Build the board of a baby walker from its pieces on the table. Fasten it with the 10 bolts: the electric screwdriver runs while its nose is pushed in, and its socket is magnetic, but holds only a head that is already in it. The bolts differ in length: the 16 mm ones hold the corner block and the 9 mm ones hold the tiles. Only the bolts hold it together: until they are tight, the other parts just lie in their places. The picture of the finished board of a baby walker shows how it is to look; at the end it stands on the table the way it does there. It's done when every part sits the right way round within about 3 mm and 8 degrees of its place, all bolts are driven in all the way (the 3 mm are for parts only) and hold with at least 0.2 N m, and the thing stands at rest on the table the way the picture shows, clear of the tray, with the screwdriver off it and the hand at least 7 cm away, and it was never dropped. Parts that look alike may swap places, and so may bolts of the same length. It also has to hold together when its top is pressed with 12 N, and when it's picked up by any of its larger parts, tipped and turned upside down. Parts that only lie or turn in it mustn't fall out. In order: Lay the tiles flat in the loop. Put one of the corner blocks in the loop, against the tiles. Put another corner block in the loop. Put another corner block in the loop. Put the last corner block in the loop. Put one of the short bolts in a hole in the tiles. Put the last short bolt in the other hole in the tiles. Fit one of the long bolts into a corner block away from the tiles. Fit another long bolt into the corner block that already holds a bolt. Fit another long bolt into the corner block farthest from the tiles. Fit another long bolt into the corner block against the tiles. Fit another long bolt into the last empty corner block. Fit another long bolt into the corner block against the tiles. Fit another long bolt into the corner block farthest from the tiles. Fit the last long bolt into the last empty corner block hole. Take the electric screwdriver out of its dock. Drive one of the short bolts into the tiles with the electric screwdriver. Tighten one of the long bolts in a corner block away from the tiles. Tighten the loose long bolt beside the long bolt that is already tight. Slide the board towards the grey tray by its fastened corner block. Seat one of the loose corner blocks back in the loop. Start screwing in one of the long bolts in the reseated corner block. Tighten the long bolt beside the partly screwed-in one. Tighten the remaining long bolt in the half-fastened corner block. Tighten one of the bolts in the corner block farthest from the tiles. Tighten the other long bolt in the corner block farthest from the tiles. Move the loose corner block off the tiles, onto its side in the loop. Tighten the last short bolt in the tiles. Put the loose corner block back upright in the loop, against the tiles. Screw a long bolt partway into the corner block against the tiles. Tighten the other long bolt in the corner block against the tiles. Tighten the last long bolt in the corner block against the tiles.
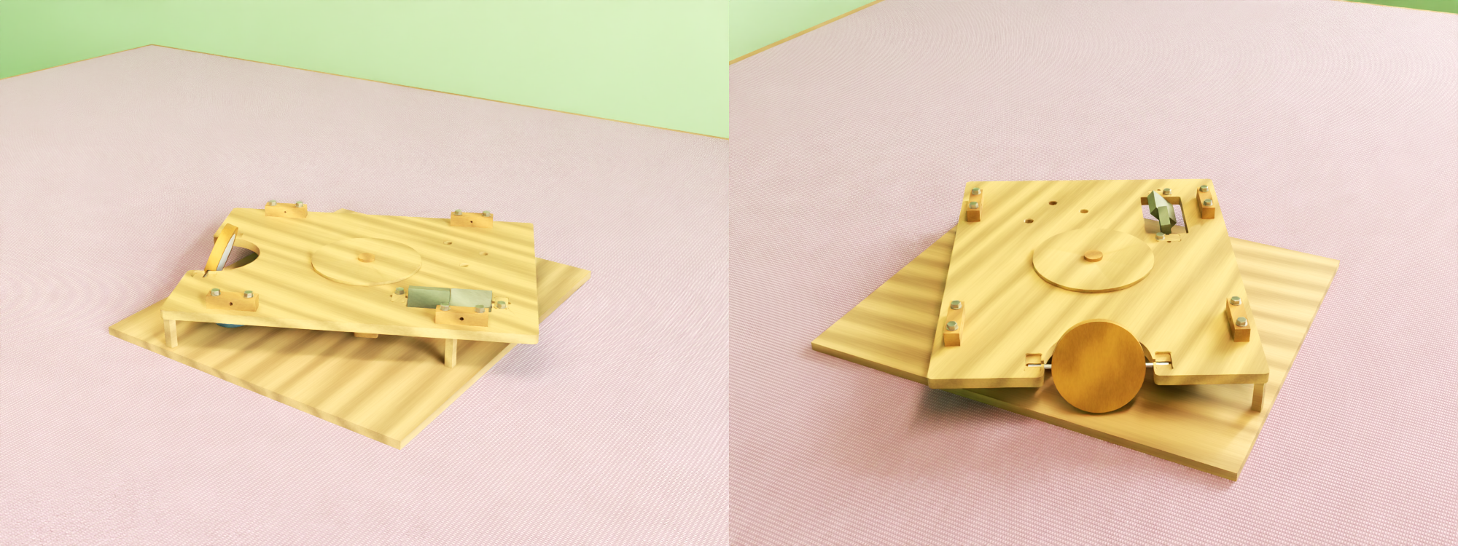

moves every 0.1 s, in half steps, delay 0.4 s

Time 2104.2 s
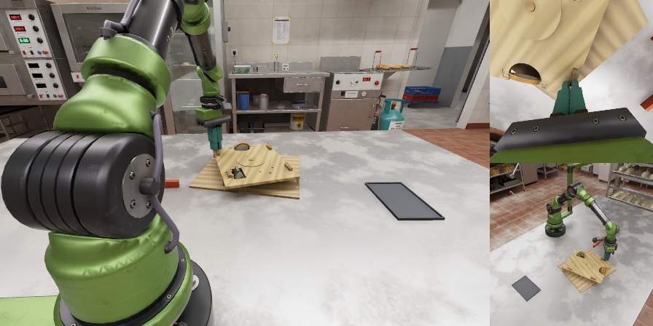C526 R471571416501600500422501437006e471477347

R506502500500578500500e492500500
R504502498500576500500
R504502498500576500500
R504500498500578500500
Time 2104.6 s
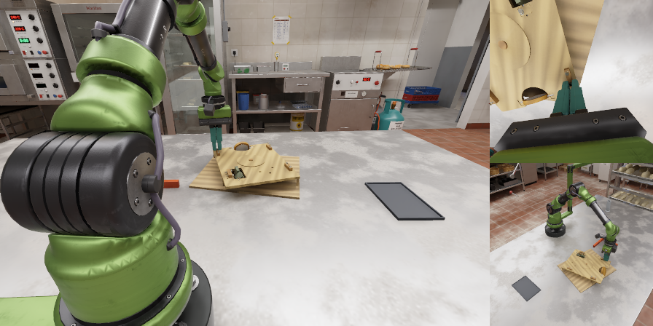C526 R472571416500600500401500490006e467477348

R503500497500578500500
R503500497500578500500
R503500497500578500500
R501502496500578500500
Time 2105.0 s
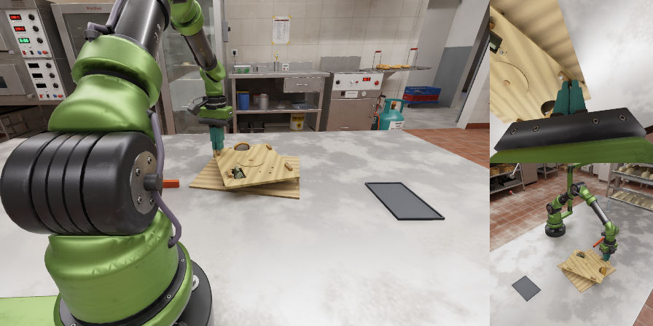C526 R473571416500600500411500545005e465477348

R501502496500576500500
R500500497500576500500
R500500497500574500500
R500500497500562500500
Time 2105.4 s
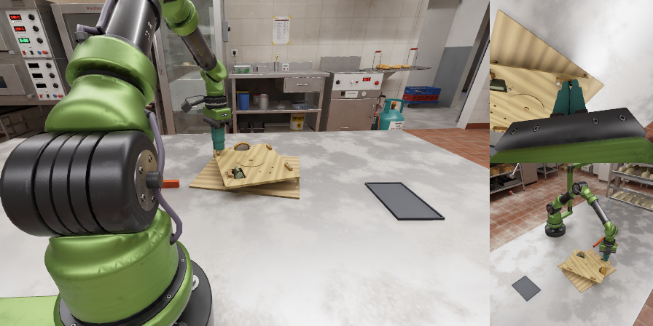C526 R473571416500600500444500583006e461477348

R500500497500546500514
R501500499500524500506
R500500500
hold
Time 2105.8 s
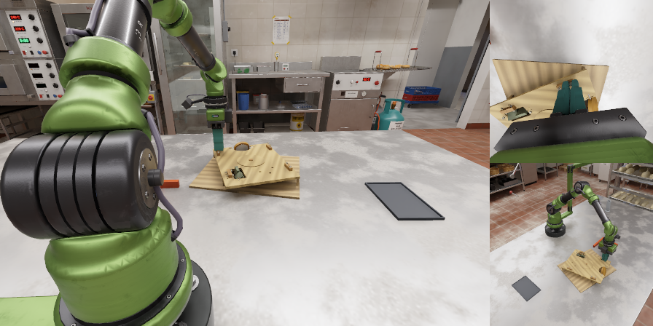C526 R474571415500600500497500600006e457477348

R501500499500500500497
hold
R500500500500498500500
R499500501500484500500
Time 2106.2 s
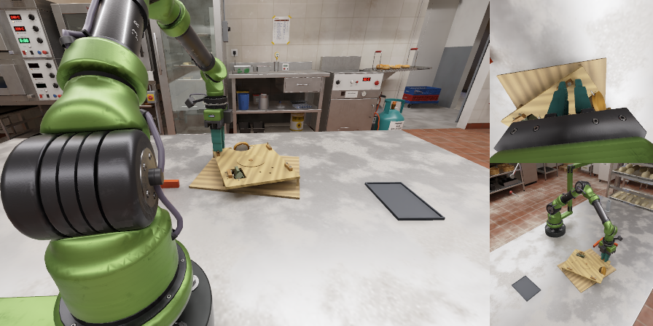C526 R474571415500600500518500598011e455478348

R500500503500466500500
R502500504500446500500
R500500503500430500500
R499500504500424500500
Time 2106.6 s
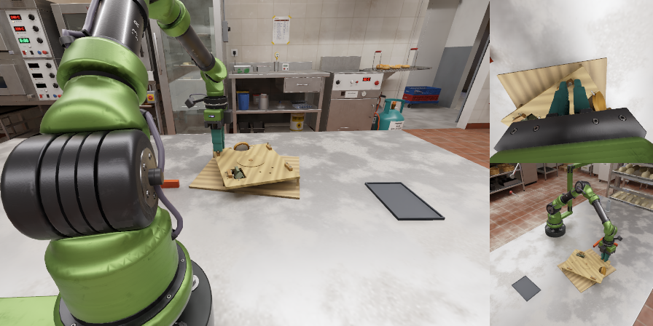C526 R474571415500600500516500599014e455477348

R499500504500422500503
R499500504500422500500
R497500503500422500500
R497500503500422500500
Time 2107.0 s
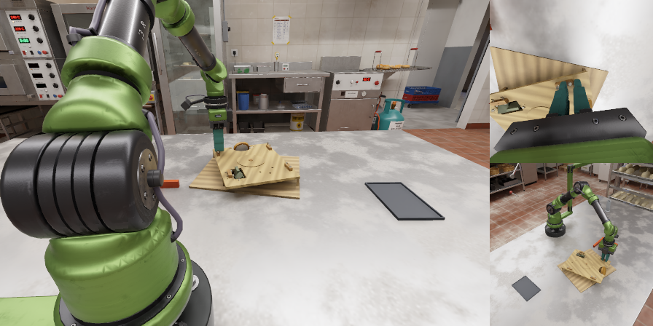C526 R474571415500600500474500597014e458477348

R497500500500424500503
R497500500500424500497
R497498500499422499500
R496498502499422499500
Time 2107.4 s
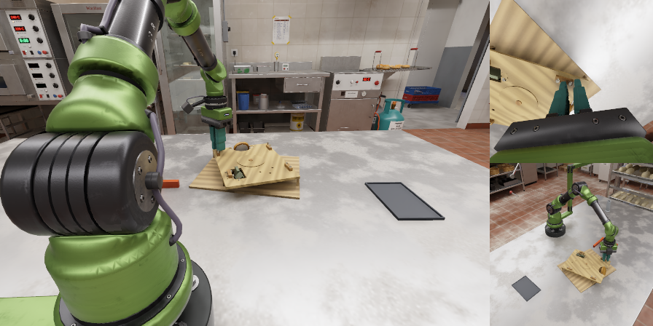C526 R473571416500600500426500567017e462477348

R496498502500422500497
R497500500500424500500
R496500499500424500500
R496502499500422500500
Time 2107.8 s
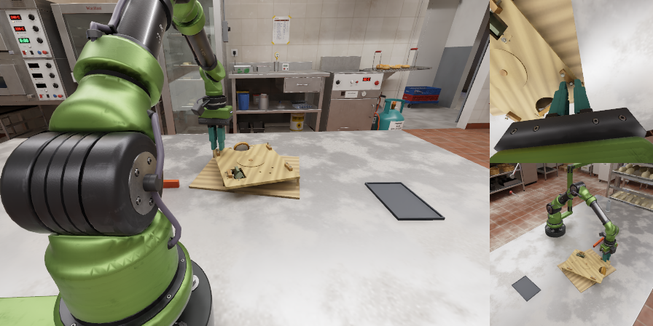C526 R473570416500600500401500516014e466477348

R496502499500422500500
R497500497500422500500
R498500496500422500500
R498500496500422500500
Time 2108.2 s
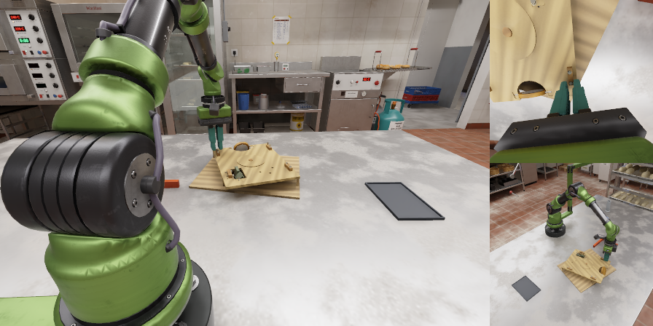C526 R472570416500600500408500460012e469477347

R497502497500424500500
R498500496500424500500
R498500496500422500500
R501500496500422500500
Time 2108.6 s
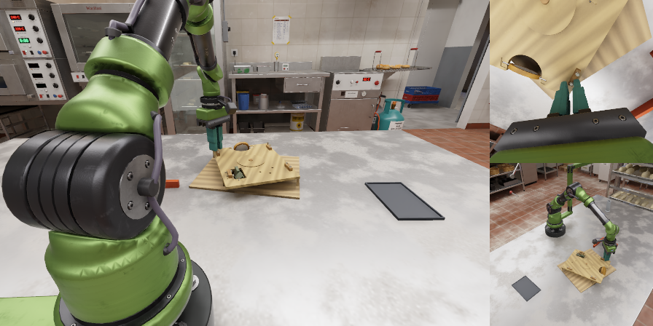C526 R471571416500600500445500416012e473477347

R501500496499422499500
R501500496500424500500
R500500497500426500500
R500500497500438500500
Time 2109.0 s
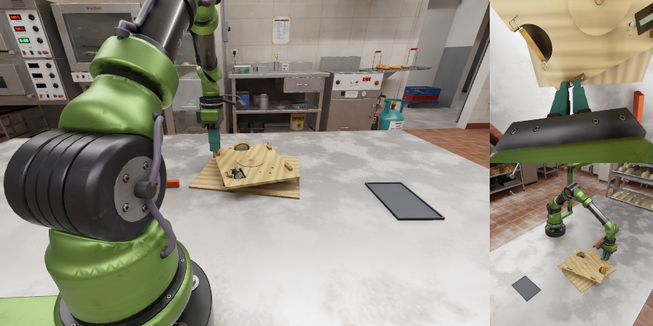C526 R471571415500600500499500400012e476477346

R501498499500454500500
R501500499500476500500
R500500500
hold
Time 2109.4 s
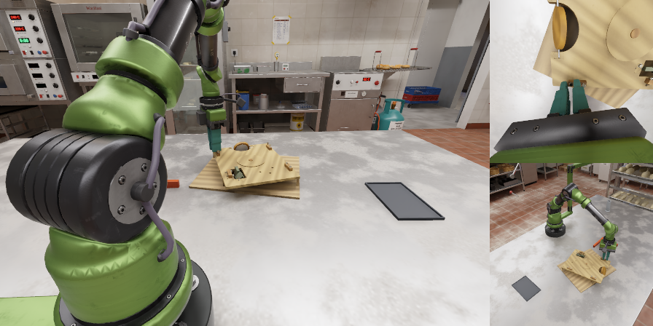C526 R471571414500600500552500414012e480477346

hold
hold
hold
hold
hold
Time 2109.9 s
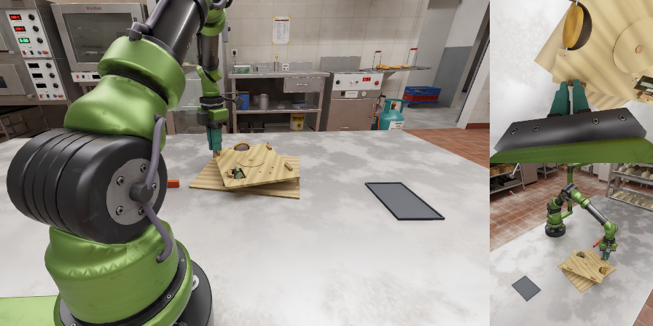C526 R471571414500600500564500423012e481477345

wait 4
R500500500500500500497
hold
hold
R500500500500500500508
R500500500500500500497
hold
hold
R500500500500500500497
hold
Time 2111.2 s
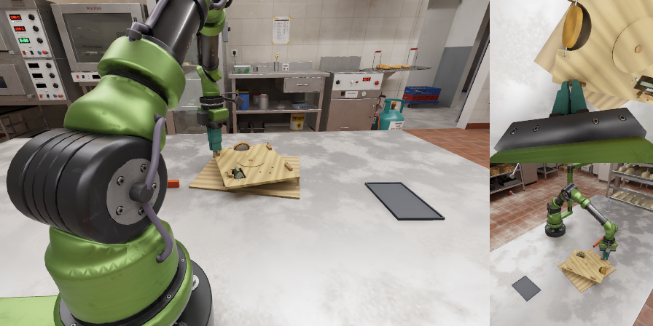C526 R471570414500600500564500423007e481477345

R499500501500510500500
R497500503500526500500
R497500503501548501508
R496500504501566501500
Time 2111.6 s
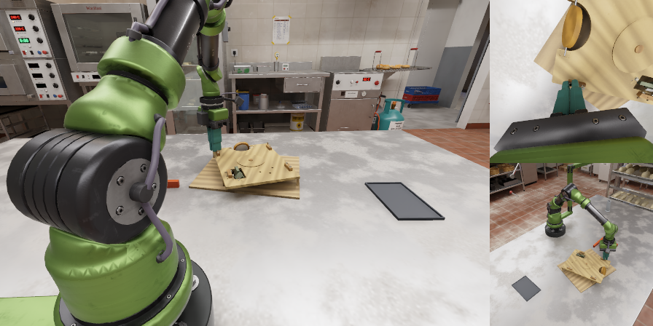C526 R471571414500600500564500423005e481477345

R497500506500576500500
R497500506500578500500
R499500507503578500500
R500500506503576500500
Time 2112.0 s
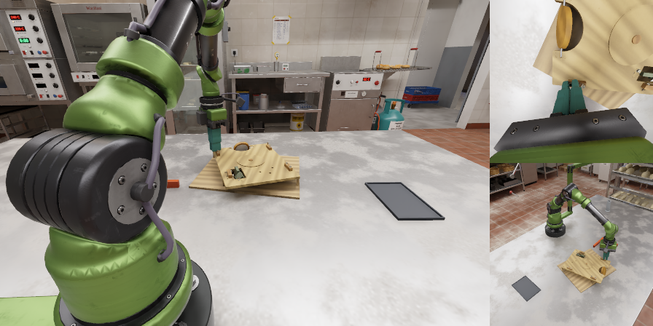C526 R471571414500600500548500412006e480477346

R500500506500576500500
R500500506500578500500
R502500504500578500500
R503500503501578501500
